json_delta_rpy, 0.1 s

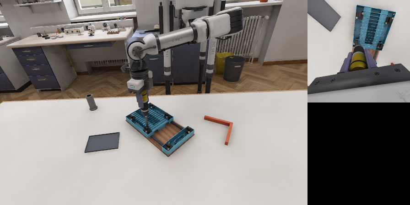R 714 -259 180, -1 -1 -100, -91 41 1, 33. Base. Camera 1264 -155 573, -81 -9 -58, -5 100 -8

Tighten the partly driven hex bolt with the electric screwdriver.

{"arm": {"position": {"x": 0.0, "y": -0.1, "z": -0.4}, "grip": 0.22}}
